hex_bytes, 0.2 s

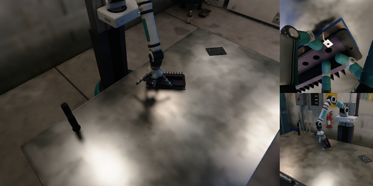R 87 910 877, 0 99 14, 7 -14 99, 34, tips 0 -25 133, 113 -36 129, 15 20 133, -15 20 132, -113 -36 129. Base. Camera 973, -1 76 65, 100 1 0

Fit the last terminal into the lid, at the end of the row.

8257E68807FF812792DBE8008457D27BE81A8357DE7BF7DE82E7CB7DE83D81483C800800800
